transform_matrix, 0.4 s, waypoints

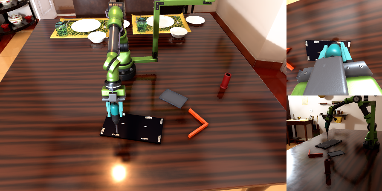R 523 -32 187, 34 -2 -94, -6 -100 0, 40. Camera 1111 41 865, -71 6 -70, 9 100 0
matrix: 0.939 -0.061 0.337 0.523 -0.056 -0.998 -0.024 -0.032 0.338 0.003 -0.941 0.187; gripper: 0.040

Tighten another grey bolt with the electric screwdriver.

matrix: 0.931 -0.059 0.360 0.518 -0.090 -0.994 0.069 -0.047 0.354 -0.096 -0.930 0.181; gripper: 0.030
